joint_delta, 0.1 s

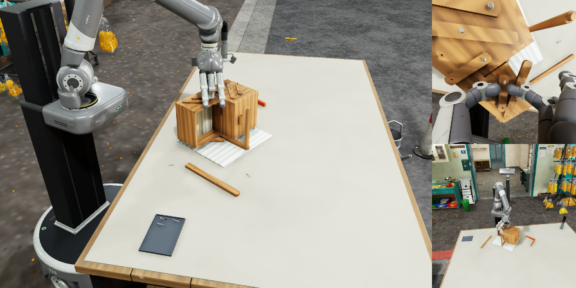R joints -37 16 -6 105 -27 71 68, 503 232 190, 6 -13 -99, 61 -78 14, 10, tips 0 -18 158, 30 113 166, 0 15 160, -30 113 166. Torso joints 643. Base. Camera 1168 -934 855, -40 73 -55, 88 48 0

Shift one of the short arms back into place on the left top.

R500500500500500500500490t500501499i500500500m500498498r500500500 B500500500
